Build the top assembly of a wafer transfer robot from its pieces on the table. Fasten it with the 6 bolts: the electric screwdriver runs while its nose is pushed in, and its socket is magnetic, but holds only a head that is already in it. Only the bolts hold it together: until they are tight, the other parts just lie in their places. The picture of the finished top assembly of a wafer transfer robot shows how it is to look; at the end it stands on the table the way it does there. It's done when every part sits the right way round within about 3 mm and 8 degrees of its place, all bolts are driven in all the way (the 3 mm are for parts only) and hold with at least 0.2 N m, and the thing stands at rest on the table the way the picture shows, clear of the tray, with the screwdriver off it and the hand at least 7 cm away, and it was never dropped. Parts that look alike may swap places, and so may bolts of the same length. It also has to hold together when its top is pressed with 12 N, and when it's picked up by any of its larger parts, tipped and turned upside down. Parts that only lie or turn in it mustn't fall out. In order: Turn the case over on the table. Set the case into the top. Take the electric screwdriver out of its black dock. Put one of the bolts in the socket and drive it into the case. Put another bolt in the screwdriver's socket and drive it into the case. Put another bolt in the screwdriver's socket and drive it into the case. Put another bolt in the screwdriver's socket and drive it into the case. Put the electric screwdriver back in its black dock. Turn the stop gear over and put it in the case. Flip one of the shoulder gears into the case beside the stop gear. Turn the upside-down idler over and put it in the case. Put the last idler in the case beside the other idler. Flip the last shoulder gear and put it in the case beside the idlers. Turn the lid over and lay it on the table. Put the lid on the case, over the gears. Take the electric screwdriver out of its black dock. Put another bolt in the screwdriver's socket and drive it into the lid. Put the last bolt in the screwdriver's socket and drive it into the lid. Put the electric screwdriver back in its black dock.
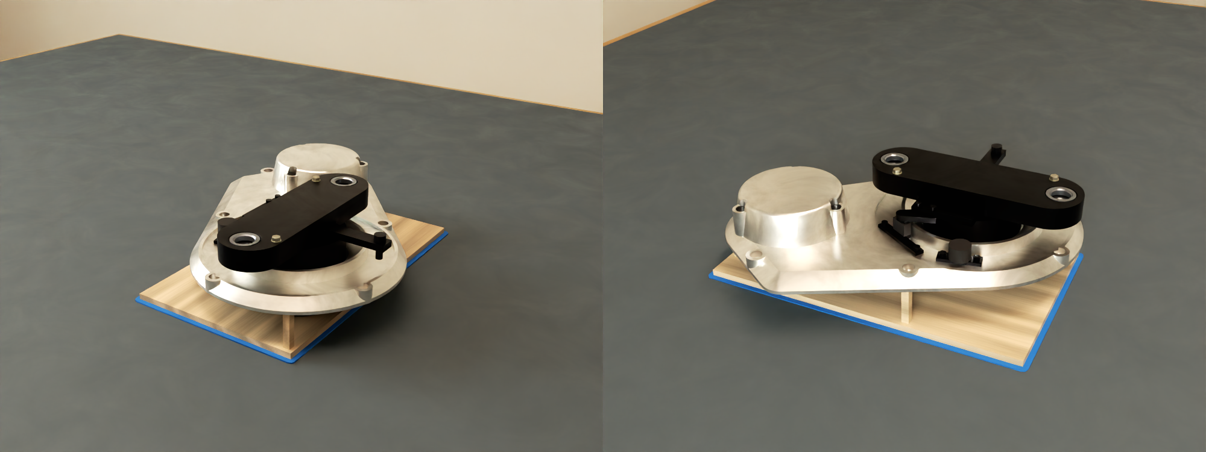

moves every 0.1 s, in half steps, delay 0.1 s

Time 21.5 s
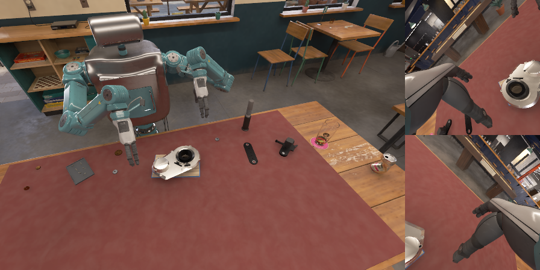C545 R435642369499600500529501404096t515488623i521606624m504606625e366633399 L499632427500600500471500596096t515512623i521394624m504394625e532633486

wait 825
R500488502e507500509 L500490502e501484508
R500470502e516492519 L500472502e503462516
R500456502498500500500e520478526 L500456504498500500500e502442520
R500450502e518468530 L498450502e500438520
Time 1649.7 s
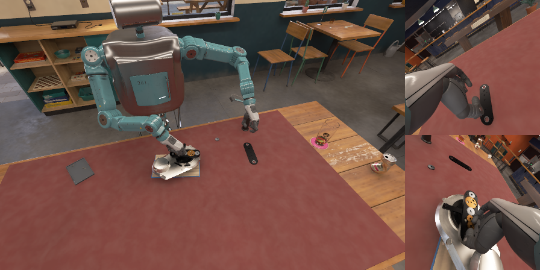C545 R467694408494600508592508461007t518531606i519562608m506545563e382659438 L563675434488598483451509587018t517476606i517430608m506456574e554618535

R500502500500492500500
R500502500500496500500
R500502500500504500500
R500502500500510500500
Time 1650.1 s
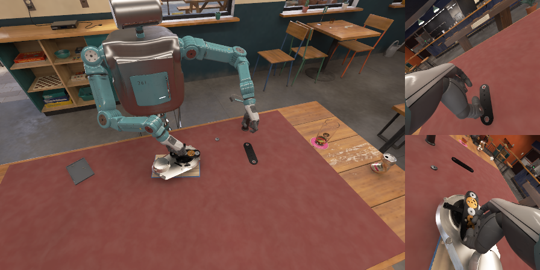C545 R467694408494600508593508464007t518531606i519562608m506545563e382659437 L563675434488598483451509587018t517476606i517430608m506456574e554618535

R498500500500512500500
R498500500500510500500
R500502500500504500500
R500502500500496500500
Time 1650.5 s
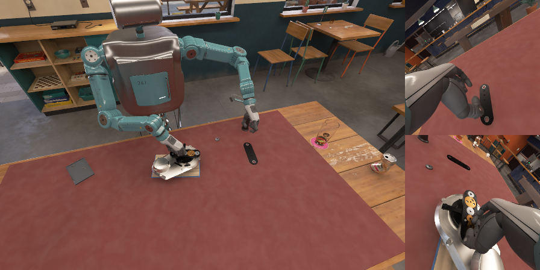C545 R467694408495600508590508458007t518531606i519562608m506545563e382660439 L563675434488598483451509587018t517476606i517430608m506456574e554618535

R500500500500492500500
hold
hold
hold
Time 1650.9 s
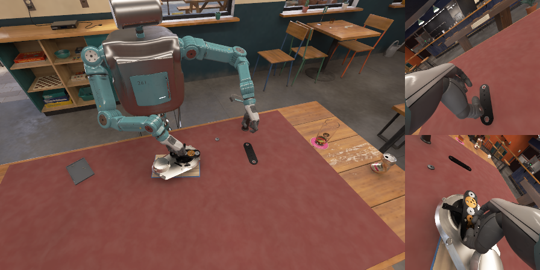C545 R467694408495600508592508461007t518531606i519562608m506545563e381659438 L563675434488598483451509587018t517476606i517430608m506456574e554618535

hold
Re507504509
hold
hold
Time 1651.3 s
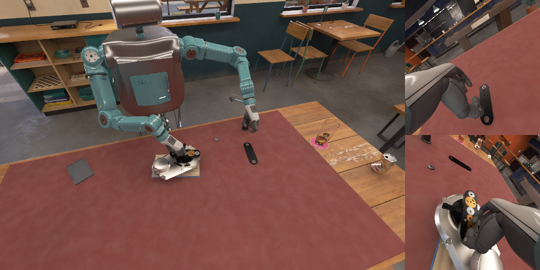C545 R467694408495600508592508461007t518531606i519562608m506545563e382659439 L563675434488598483451509587018t517476606i517430608m506456574e554618535

hold
hold
hold
hold
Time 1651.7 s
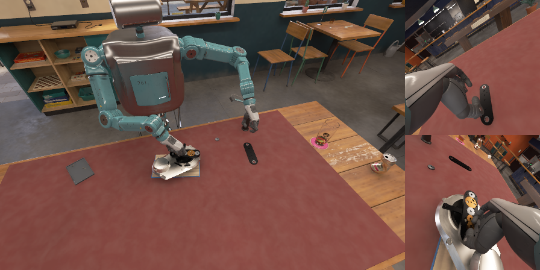C545 R467694408495600508592508461007t518531606i519562608m506545563e382660439 L563675434488598483451509587018t517476606i517430608m506456574e554618535

hold
hold
hold
hold
hold
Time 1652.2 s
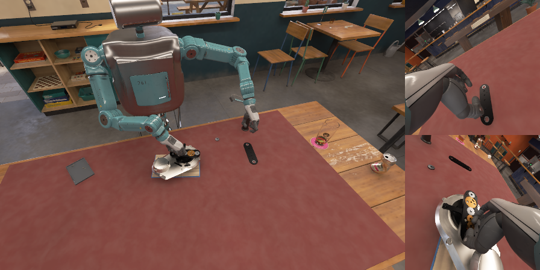C545 R467694408495600508592508461007t518531606i519562608m506545563e382660439 L563675434488598483451509587018t517476606i517430608m506456574e554618535

hold
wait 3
Ri500494497
hold
hold
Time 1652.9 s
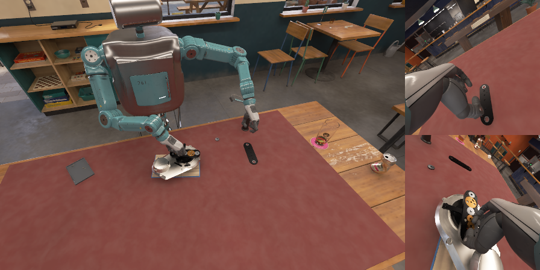C545 R467694408495600508592508461007t518531606i518562608m506545563e382660439 L563675434488598483451509587018t517476606i517430608m506456574e554618535

hold
hold
hold
hold
Rt500504498
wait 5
Ri501494497
hold
